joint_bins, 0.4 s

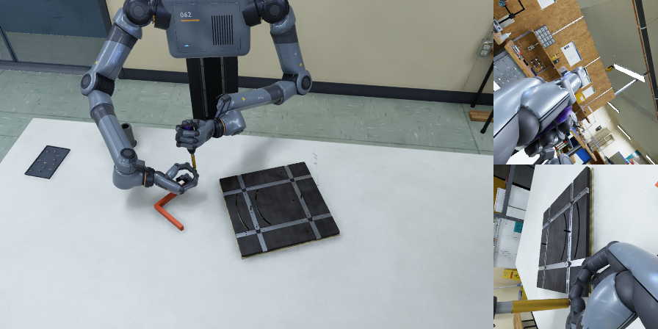R joints 23 40 -33 83 121 -68 31, 488 -63 91, -58 81 6, 65 51 -56, 0, tips 17 40 107, 24 50 109, 6 44 68, -13 41 60. L joints 9 23 -45 118 61 0 54, 479 -119 273, -5 -97 23, -99 2 -14, 0, tips 68 -95 79, 25 -47 84, 6 -39 76, -13 -40 74. Torso joints 655. Base. Camera 1411 43 1087, -69 5 -73, 7 100 0

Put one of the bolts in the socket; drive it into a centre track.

128 128 128 128 128 128 128 0 128 128 128 128 128 128 128 128 128 128 128 128 131 130 127 126 130 131 129 0 128 128 128 128 128 128 128 128 128 128 128 128 128 128 128 128
